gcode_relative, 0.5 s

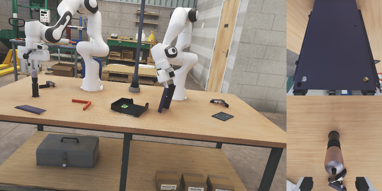R 372 -678 225, 1 0 -100, -1 -100 0, 60. L 417 242 191, 25 44 -86, -86 51 1, 75. Camera 1781 46 527, -95 2 -30, -1 99 10

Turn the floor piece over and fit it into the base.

T1 G91 G1 X0.1 Y0.1 Z0.0
T2 G91 G1 X-12.7 Y-20.1 Z7.5 A6.4 B-3.6 C-0.5 S80.0
